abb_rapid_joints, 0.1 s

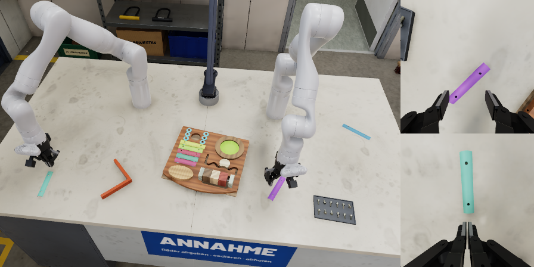R joints -29 45 5 91 -6 44 37, 495 -608 49, 0 0 -100, 0 -100 0, 3. L joints -1 36 -4 109 4 34 -20, 487 319 57, 0 0 -100, 27 -96 0, 64. Camera 1191 87 1103, -65 -7 -75, -11 99 0
T_ROB_R: MoveAbsJ [-29.3,44.9,5.5,91.3,-5.6,44.0,37.2], vmax, fine, tool0;
T_ROB_R: g_MoveTo 2.7;
T_ROB_L: MoveAbsJ [-1.3,36.5,-3.6,109.3,3.6,34.2,-20.3], vmax, fine, tool0;
T_ROB_L: g_MoveTo 64.2;

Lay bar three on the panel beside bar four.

T_ROB_R: MoveAbsJ [-29.5,45.1,5.3,91.3,-5.5,43.7,37.7], vmax, fine, tool0;
T_ROB_R: g_MoveTo 6.4;
